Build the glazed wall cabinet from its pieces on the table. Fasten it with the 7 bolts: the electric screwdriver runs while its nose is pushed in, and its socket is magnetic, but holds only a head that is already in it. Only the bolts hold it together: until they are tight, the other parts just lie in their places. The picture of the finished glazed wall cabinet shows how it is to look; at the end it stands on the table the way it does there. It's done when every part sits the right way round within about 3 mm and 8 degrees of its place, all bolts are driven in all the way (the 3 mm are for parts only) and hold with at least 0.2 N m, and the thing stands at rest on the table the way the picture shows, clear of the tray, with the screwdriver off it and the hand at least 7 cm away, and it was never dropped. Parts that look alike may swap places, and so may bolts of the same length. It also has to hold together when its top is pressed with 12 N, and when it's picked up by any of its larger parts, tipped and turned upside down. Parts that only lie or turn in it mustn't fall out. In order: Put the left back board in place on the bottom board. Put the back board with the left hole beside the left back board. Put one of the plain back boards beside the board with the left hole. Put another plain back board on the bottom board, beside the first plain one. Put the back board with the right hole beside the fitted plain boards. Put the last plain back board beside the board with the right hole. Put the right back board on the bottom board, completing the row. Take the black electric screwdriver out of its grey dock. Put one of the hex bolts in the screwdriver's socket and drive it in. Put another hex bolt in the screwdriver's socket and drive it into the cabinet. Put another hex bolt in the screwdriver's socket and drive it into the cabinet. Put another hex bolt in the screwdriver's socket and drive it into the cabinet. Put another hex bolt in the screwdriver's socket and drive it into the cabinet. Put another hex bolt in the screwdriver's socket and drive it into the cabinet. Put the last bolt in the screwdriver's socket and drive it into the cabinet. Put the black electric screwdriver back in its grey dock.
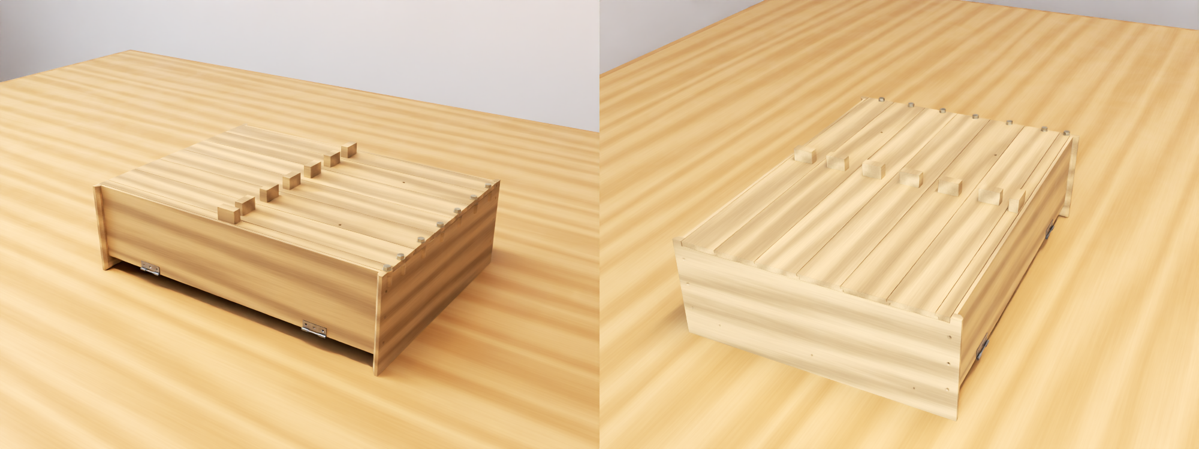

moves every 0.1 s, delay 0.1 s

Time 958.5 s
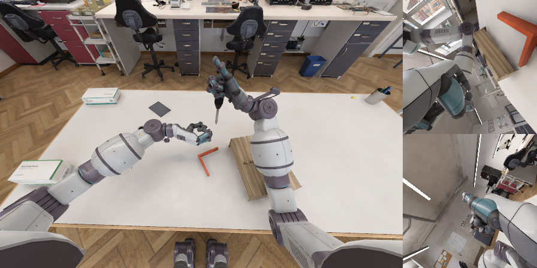C554 R505573347417472452455484588000t586616598i531545590m507537575e581653254 L507633353579506561439511579001t524457633i527426635m508446593e368626262

R550496502501497500500 L480505506489487495500
R554501502 L477505507488486495500
R555507504500497500500 L477505507487486494500
R553514505500497499500 L477505508487485494500
R551519505501496499500 L477507509487485494500
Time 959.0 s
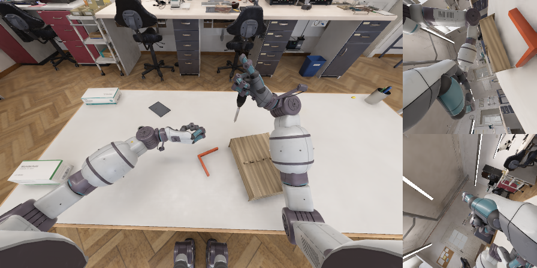C554 R531574348418472450452484586000t586616598i531545590m507537575e593650253 L496636358565514575425531559001t524457633i527426635m508446593e364626251

R548524504 L477506509487485495500
R546527505501497500500 L478505509487485495500
R544531504500497500500 L478505508488486495500
R542533503 L478504508488486494500
R538533502501497499500 L477505508487485494500
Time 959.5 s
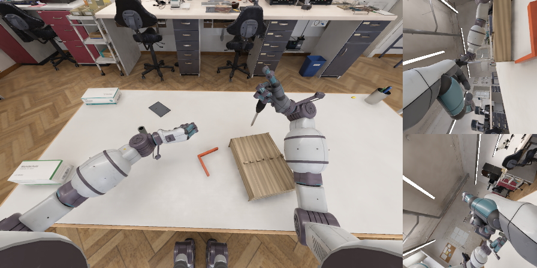C554 R554587350420471447449484585000t586616598i531545590m507537575e600648250 L484639363547528584418548530001t524457633i527426635m508446593e360625243

R531531501 L478505508487485495500
R522526501 L477505508488485495500
R514522501501498499500 L477504509488485495500
R507515501 L477504509487485495500
R502509500 L477502511487486495500
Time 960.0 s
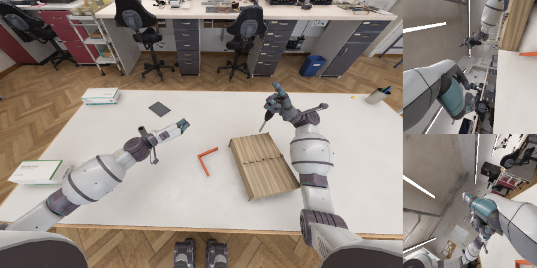C554 R567600351422471444447483583000t586616598i531545590m507537575e602647250 L472642367529544585419559497001t524457633i527426635m508446593e357623239

L477503511486487496500
L476505511485487497500
L476504510484488497500
R500500500 L477504510484488497500e482469520
L477503511484488498500
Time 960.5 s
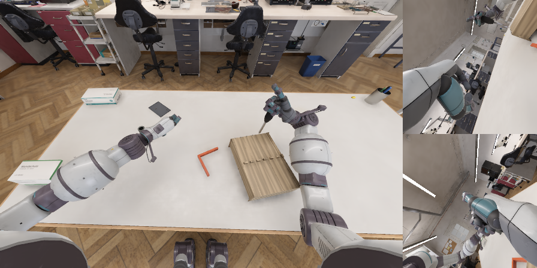C554 R567602351422472444446483583000t586616598i531545590m507537575e602646250 L459645373514564576427559464001t524457633i527426635m508446593e349612245

L477504512484489498500
L476505512483489498500
L476504512483489498500
L476503512483489498500
L476504512483489498500
